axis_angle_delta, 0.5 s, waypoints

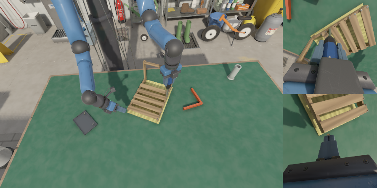R 572 -211 77, 26 57 -78, 84 26 48, 2. L 634 68 211, -2 1 -100, -13 -99 -1, 34. Base. Camera 994 -290 802, -52 26 -81, 53 85 -6

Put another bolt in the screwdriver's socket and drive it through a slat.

right position: 3.6 5.6 0.7; rotation: 0.50 0.51 -0.70 35.5; gripper: 0.4
left position: 0.0 0.1 -0.6; rotation: -0.65 -0.56 -0.51 0.9; gripper: 2.4
base: 0.0 0.0 0.0
